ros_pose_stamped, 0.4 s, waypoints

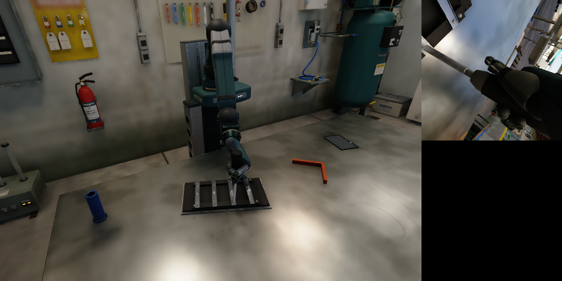R 713 -281 159, 41 -80 -45, 80 55 -24, 0, tips 66 95 79, 21 33 74, 5 29 65. Base. Camera 1212 -543 600, -81 35 -47, 42 91 -5
pose: {position: {x: 0.7133, y: -0.2812, z: 0.1588}, orientation: {x: 0.341, y: 0.779, z: -0.332, w: 0.408}}
gripper: {position: 0.0000}
thumb: {thumb_x: 0.0664, thumb_y: 0.0954, thumb_z: 0.0793}
index: {index_x: 0.0212, index_y: 0.0326, index_z: 0.0738}
middle: {middle_x: 0.0050, middle_y: 0.0292, middle_z: 0.0648}
base: {forward: 0.0000, left: 0.0000, turn_left: 0.000}

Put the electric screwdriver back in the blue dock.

pose: {position: {x: 0.7521, y: -0.2258, z: 0.1530}, orientation: {x: 0.113, y: 0.812, z: -0.402, w: 0.408}}
thumb: {thumb_x: 0.0645, thumb_y: 0.0952, thumb_z: 0.0803}
index: {index_x: 0.0213, index_y: 0.0326, index_z: 0.0678}
middle: {middle_x: 0.0052, middle_y: 0.0337, middle_z: 0.0574}
